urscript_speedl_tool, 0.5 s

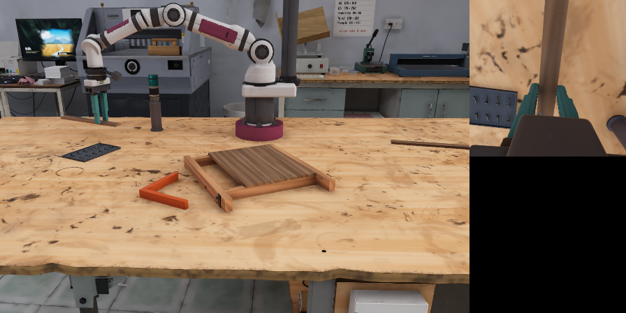R -461 314 1309, -1 100 1, 44 0 90, 26. Camera 384, 0 33 94, 100 1 0

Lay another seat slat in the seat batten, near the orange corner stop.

speedl(in_tool([-0.215, -0.069, -0.008, 0.01, 0.00, 0.28]), a=5)
rq_move(190)
